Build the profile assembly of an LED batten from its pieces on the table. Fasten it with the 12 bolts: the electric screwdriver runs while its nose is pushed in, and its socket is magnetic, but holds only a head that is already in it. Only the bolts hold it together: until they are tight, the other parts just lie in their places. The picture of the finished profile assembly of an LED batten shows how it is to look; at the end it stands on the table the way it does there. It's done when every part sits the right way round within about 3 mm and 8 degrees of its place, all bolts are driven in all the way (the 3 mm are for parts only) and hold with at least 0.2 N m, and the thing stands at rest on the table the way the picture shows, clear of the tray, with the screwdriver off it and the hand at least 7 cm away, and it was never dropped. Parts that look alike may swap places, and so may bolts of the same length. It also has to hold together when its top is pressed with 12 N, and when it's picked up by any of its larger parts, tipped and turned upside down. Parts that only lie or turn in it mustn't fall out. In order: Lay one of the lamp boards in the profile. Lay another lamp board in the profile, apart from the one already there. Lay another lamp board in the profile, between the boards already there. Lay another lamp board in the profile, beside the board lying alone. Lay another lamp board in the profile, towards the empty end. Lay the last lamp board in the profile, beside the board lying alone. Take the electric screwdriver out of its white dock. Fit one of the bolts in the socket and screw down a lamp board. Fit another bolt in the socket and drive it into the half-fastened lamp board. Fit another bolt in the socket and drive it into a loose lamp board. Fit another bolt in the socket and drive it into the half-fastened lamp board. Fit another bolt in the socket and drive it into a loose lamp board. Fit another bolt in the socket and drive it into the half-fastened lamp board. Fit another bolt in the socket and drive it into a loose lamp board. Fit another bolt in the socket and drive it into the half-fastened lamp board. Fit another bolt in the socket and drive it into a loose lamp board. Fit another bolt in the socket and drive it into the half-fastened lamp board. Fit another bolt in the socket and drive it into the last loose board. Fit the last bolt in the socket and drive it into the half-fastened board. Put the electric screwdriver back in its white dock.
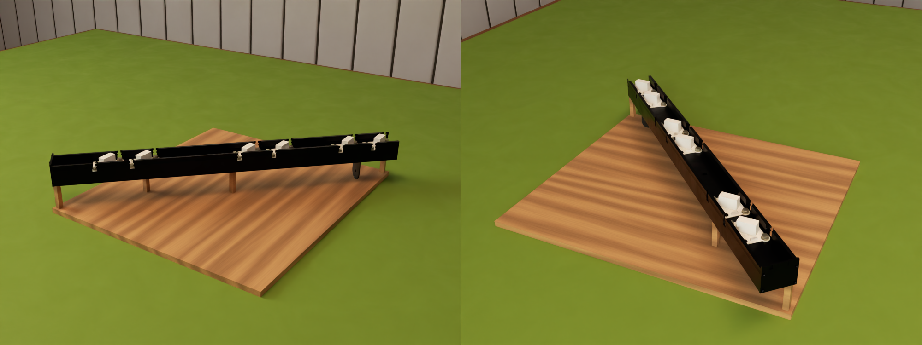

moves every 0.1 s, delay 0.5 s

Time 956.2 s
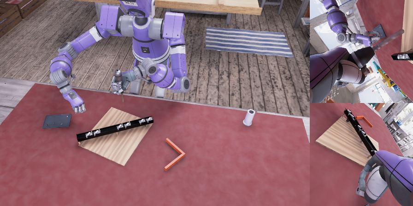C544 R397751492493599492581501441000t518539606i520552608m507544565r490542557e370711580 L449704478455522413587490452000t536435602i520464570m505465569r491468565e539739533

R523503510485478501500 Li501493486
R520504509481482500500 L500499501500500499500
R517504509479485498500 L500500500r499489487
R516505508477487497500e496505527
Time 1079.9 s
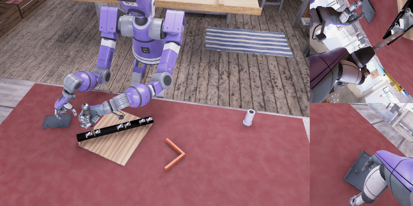C544 R380756488516599494402515486045t515504624i515586622m506544574r490540566e419740558 L415723440450515415585490448000t536436603i520464570m506465569r490469565e512720519

R491503495504527502500i501495500
R493502496503523502500i501495500
R494502497502518501500t500503500i500496500
R496501498501511501500t500498500i500498499 Li501492487
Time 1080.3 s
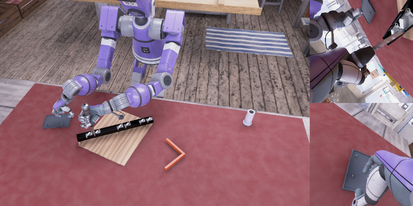C544 R377757486510599493403512523024t516518607i517571608m506544574r490540566e421735551 L415723440450515415585490448000t536436603i520464570m506465569r490468565e511720519

Rt500498499i501495498m500500498r500501498
Rt500500499i501495499m500500497r500500497 Lm500491489
Rm500500497r500500497 Lr499489488
Rt500502500i500498500m500500497r500500497
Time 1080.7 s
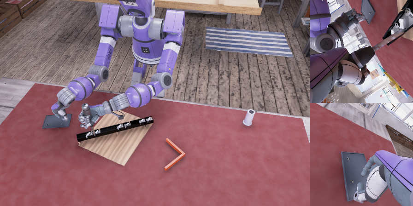C544 R373759484506600495418508557009t517530606i518564608m506544574r490540566e420724541 L415723440450515415585490448000t536436603i520464570m505465569r491468565e511720519

Rt501502500m500500497r500500497
Rt501502500m500500497r500500497
Rt500502501i499504501m500499504r500500505 Lm501491490
Rm500500506
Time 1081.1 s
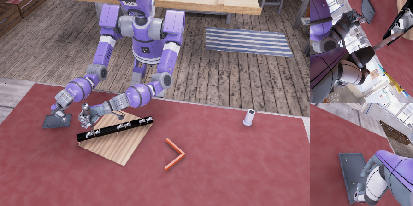C544 R372759484504600495422507563006t517529605i519558607m506544572r490540564e419720539 L415723440450515415585490448000t536436603i520464570m505465569r491468565e511720519

hold
hold
hold
hold
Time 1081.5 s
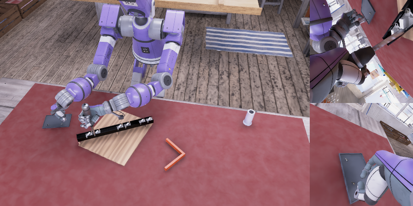C544 R372759484505600495422507563003t518532606i519557607m506544568r490540560e419720539 L415723440450515415585490448000t536436603i520464570m505465569r491468565e511720519

hold
Li502492487
Lm500491490
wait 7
Lm499491490
hold
hold
hold
hold
Li501492487
hold
Lm500491489r499489487
hold
hold
L500501500500501500500m501491490
L500505499
L499507499
L499506499
hold
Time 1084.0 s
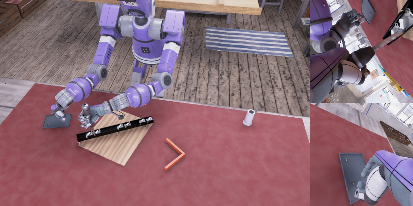C544 R372759484505600495422507563004t518533607i518561608m506544574r490540566e419720539 L415723440450515415585490448000t536436603i520464570m505465569r491469564e511720519

hold
hold
L500504500m500491490r499489488
hold
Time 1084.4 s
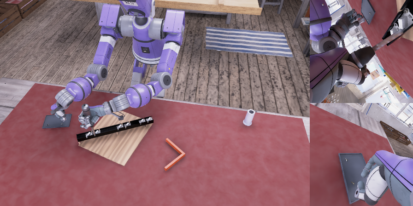C544 R372759484505600495422507562004t518533607i518561608m506544574r490540566e419720539 L415724440449515415585491448000t536436603i520464570m506465569r491469564e511720519

hold
Li502492488
L500505500
hold
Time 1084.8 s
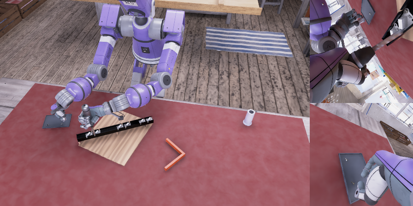C544 R372759484505600495422507562004t518533607i518561608m506544574r490540566e419720539 L415724440449516415585491448000t536436603i520464570m506465569r491469564e511719519

hold
hold
hold
Le494507507
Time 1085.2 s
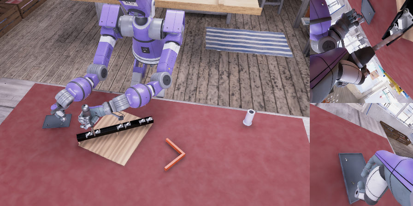C544 R372759484505600495422507562004t518533607i518561608m506544574r490540566e419720539 L415724440449516415585491448000t536436603i520464570m506465569r491469564e510719519

hold
R500501499
R500503499
R499505498
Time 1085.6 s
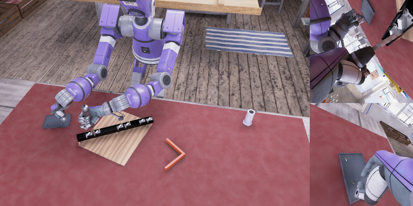C544 R372759484505600495422507562004t518533607i518561608m506544574r490540566e419720539 L415725440449516415585491448000t536436603i520464570m506465569r491469564e510719519

R499507498 L500505500
R499506498
R499506499
R498505499
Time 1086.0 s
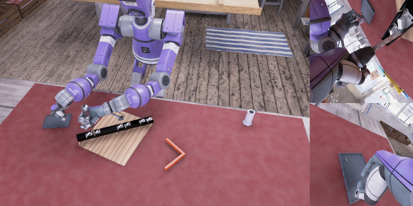C544 R372759484504600495422507563004t518533607i518561608m506544574r490540566e419720539 L415725440449516415585491448000t536436603i520464570m506465569r491469564e509720520

R499505499
R499506499500499499500 L501505501
R499506499
R498505498 L500505500
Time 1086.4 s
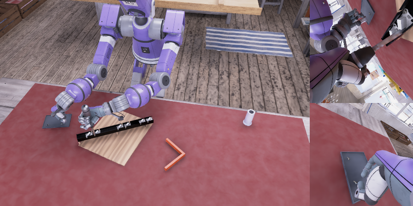C544 R372761483505600495422507563004t518533607i518561608m506544574r490540566e419719539 L415725440449516415585491448000t536436603i520464570m506465569r491469565e509720520

R499505498
R499506499
R499506499
R499505499
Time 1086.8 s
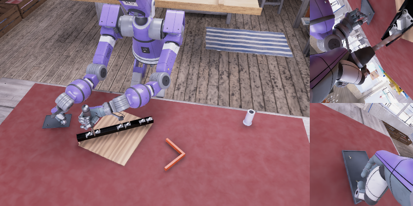C544 R371764483505600495422507562004t518533607i518561608m506544574r490540566e419719539 L415725440449516415585491448000t536436603i520464570m506465569r491469564e509721520

R500505500
R500504500
R500503500
R499502500
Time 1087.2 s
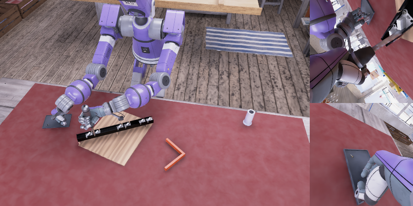C544 R371766483506600495422507562004t518533607i518561608m506544574r490540566e418719539 L415725440450516415585491448000t536437603i520464570m506465569r491469564e509721520

R499503500 Lr500488488
R500503499 Li501491488
R500500499
Ri500500501
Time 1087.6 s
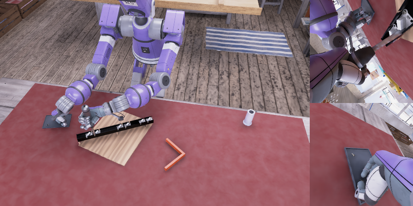C544 R371768482505600495422507562004t518533607i518561608m506544574r490540566e418719539 L415725440449516415585491448000t536437603i520464570m506465569r491469564e509721520

hold
hold
hold
hold
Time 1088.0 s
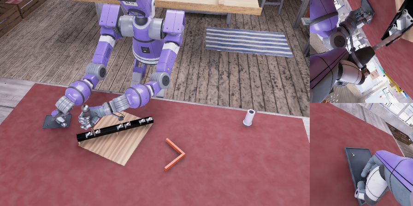C544 R370769483505600495422507562004t518533607i518561607m506544574r490540566e418718539 L415725440449516415585491448000t536437603i520464570m506465569r491468565e509721520

Ri500499500
Rt500503500i500497500 Lm499491490r499489488
R501501499t500505500i500495500 L500505500
Ri501495500
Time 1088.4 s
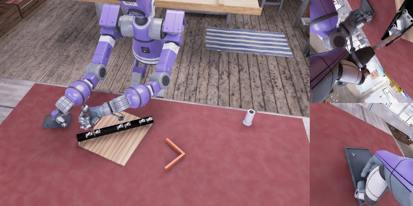C544 R370768482505600495422507562004t518533607i518561608m506544574r490540566e418718539 L415725440449516415585491448000t536437603i520464570m506465569r491468565e509721520

Ri501495500
Ri501495500 Li502492488
Rt500501500i500496500 Lm500491490
Rt500502500i500497500
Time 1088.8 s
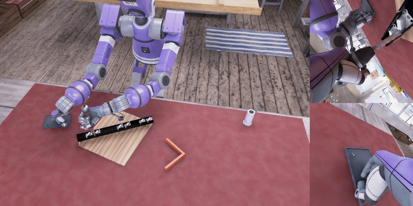C544 R370768482505600495422507562002t518534607i518559608m506544574r490540566e418718539 L415725440449516415585491448000t536437603i519464570m505465569r491468565e509721520

Rt500504500 Lm501491490
Rt500505500
Rt500501499i500498499
Rt501503497i501495497m500500498r500500498
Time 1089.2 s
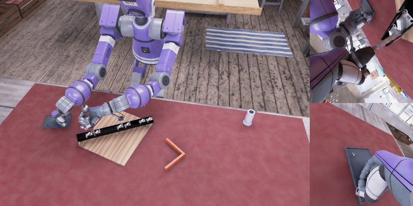C544 R371769482505600495422507562000t518538607i519553608m506544574r490540566e418718539 L415725440449516415585491448000t536437603i520464570m505465569r491468565e509721520

R499499500m500500497r500500497
R499496500t500504497m500500497r500500497
R500493500m500500497r500500497
R500491501m500500497r500500497
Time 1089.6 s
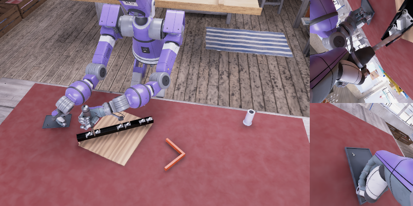C544 R371768482505600495422507562000t517540608i519552609m506544574r490540566e418718539 L415725440449516415585491448000t536437603i520464570m506465569r491468565e509721520

R501488502t500504498m500500497r500500497
R502485503m500500497r500500497
R503484503m500500497
R503485502m500500497r500501498
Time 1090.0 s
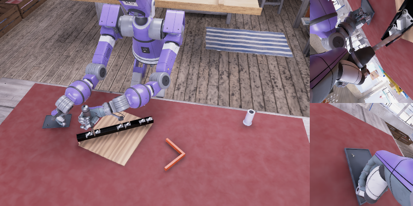C544 R371767482505600495422507562000t518539607i519551608m507544571r490540563e418718539 L415725440449516415585491448000t536437603i520464570m506465569r491468565e509721520

R502491501m500501498
Rr500501499 Lr499489487
Rr500501499
Ri501495497
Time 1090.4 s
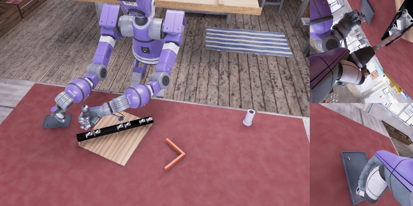C544 R371761484505600495422508562000t518539606i519551608m507544567r490541559e419720539 L415725440449516415585491448000t536437603i520464570m506465569r491468565e509721520

hold
hold
hold
hold
